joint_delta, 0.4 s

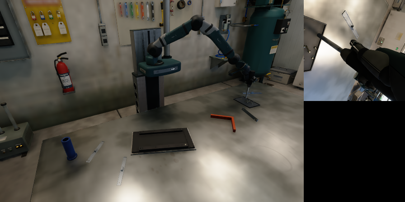R joints -51 54 84 -8 -90, 551 544 142, 86 10 -50, -32 86 -39, 0, tips 67 96 77, 22 35 75, 5 34 71. Torso joints 645. Base. Camera 1212 -543 600, -81 35 -47, 42 91 -5

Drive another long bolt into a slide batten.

R493473534492500500t497500502i500501492m500503490 B500500500
